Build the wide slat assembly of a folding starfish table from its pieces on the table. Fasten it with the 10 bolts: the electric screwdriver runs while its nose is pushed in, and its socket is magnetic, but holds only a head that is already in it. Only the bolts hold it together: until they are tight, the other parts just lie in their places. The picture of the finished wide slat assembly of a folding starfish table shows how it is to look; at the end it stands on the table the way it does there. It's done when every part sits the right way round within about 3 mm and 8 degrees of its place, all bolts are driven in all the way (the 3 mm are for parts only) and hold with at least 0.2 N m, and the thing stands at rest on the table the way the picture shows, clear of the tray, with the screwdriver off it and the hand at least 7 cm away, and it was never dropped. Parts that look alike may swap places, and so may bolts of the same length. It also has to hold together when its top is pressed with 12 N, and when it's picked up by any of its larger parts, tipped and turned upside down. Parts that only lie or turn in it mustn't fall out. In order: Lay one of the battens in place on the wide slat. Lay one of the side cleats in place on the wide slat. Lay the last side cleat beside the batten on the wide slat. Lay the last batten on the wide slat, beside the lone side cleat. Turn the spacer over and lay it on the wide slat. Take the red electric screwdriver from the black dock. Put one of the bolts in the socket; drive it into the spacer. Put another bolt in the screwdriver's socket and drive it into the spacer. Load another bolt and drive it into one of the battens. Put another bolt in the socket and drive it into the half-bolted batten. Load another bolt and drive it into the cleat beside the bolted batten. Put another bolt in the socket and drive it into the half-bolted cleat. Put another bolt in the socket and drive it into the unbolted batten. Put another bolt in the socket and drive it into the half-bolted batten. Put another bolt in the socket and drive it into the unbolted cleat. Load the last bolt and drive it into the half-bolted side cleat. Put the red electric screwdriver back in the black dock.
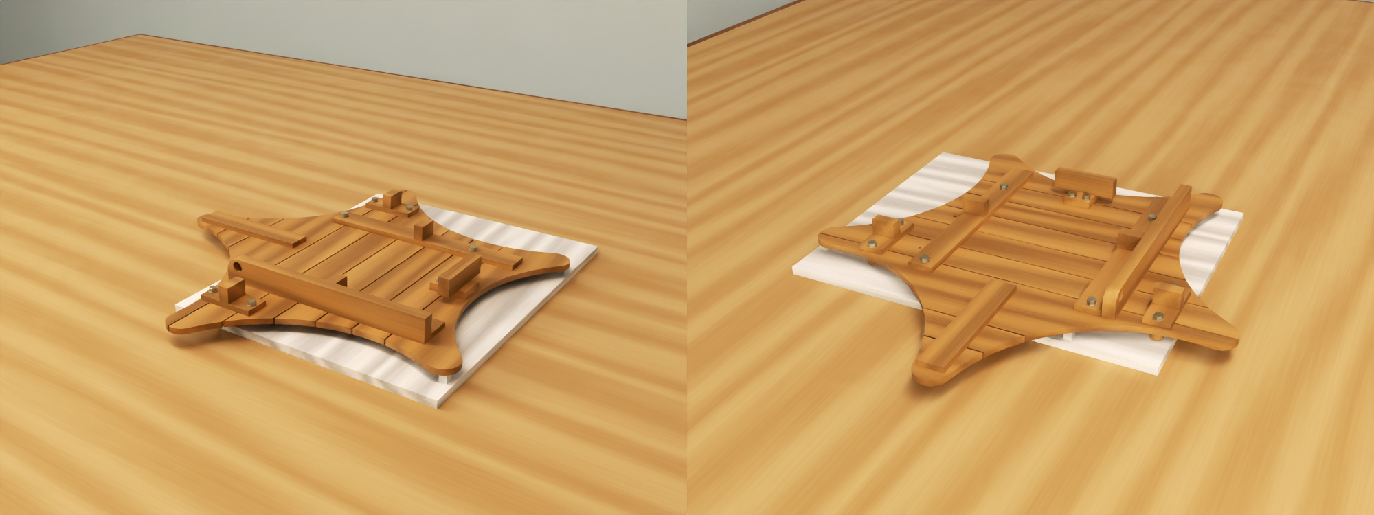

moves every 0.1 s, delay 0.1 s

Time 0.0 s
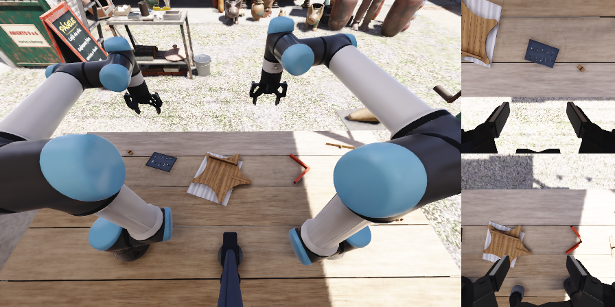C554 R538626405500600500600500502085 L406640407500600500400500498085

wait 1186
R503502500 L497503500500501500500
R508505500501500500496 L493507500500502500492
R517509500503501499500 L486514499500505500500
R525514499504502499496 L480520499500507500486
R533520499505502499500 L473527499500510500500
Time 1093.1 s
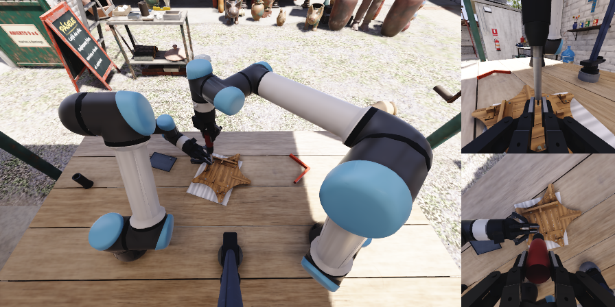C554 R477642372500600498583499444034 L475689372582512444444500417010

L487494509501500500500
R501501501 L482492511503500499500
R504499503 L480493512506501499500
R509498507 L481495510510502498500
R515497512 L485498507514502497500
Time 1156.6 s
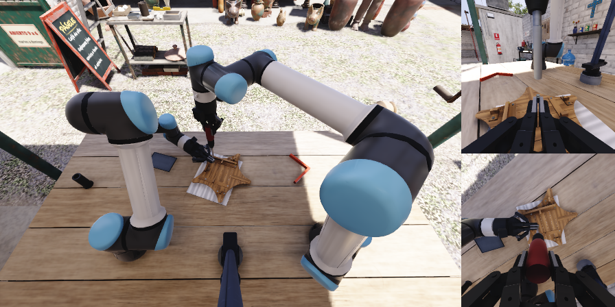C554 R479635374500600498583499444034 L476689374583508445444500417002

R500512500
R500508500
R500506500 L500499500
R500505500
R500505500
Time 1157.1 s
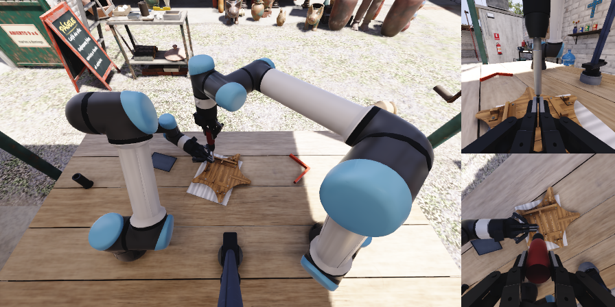C554 R479640374500600498583499444034 L476689374583508445444500417002

R500506500
R500507500
R500507500
hold
R499504500
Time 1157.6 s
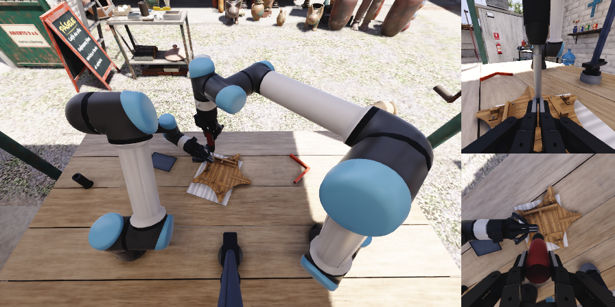C554 R479642374500600498583499444034 L476689375583508444444500417002

R499503501
R499504501
hold
R499503500
R500500500
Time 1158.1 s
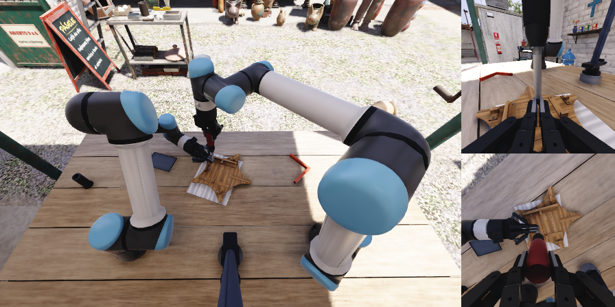C554 R478642374500600498583499444034 L476689374583508445444500417003

R500499500
R501499500
hold
hold
hold
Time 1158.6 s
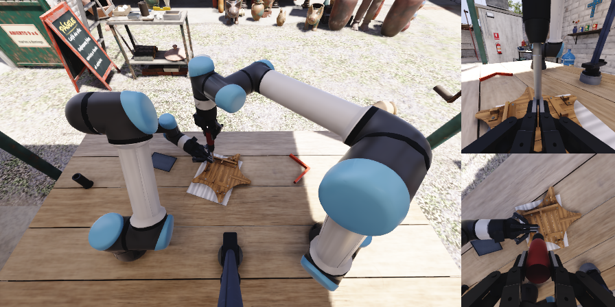C554 R478641374499600498583500444034 L476689374583508445444500417002

hold
hold
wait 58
L500500500500500499503
hold
L499499501500500500500
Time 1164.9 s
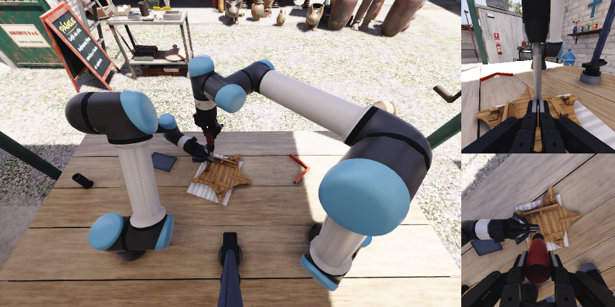C554 R478641374499600498583500444034 L476689374583508445444500417006

L496499502
L494500504501500501500
R500501500 L493502504502500502500
R501500501 L493504503503500505500
R505498502 L495508500505500508500
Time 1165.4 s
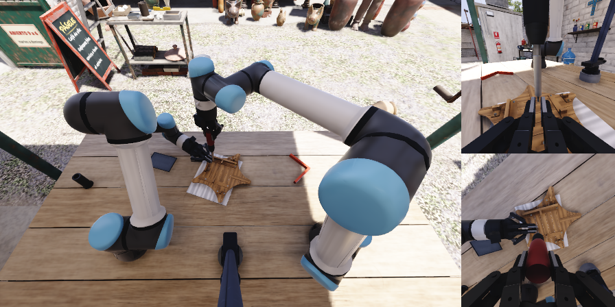C554 R478642374500600498583499444034 L474690376583510445444501417008

R512497505 L498510498508501511500
R521497509 L501512495509500513500
R529498513 L504513493510500515500
R536500517 L506512493511500516500
R541505518 L506511494512500516500
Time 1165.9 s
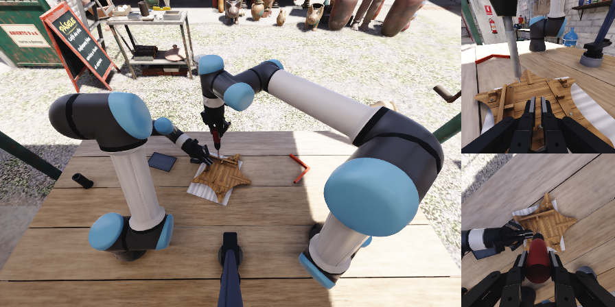C554 R487641378499600498583500444034 L474696374578533447444500417008

R539512517 L505510495511499515500
R534519515 L505509496510499515500
R526523512 L505508496510500514500
R519522508 L504508497509500512500
R512516505 L503508498506499508500
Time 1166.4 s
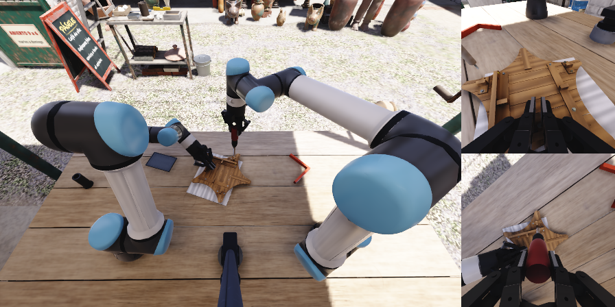C554 R506649387499600498583500444034 L476701372564563456443500418008

R507509503 L502507498504499505500
L500506499503500503500
L500504500
L500503500
hold
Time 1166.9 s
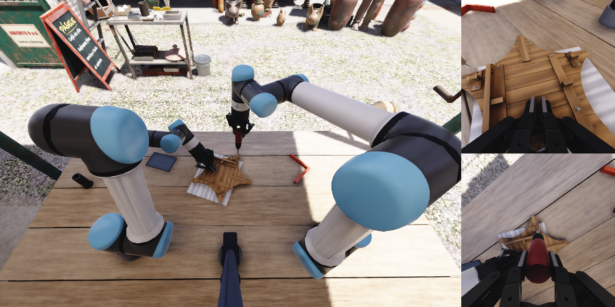C554 R510655389499600498583499444034 L477705371558571461444500417008

hold
hold
hold
hold
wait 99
R500502500
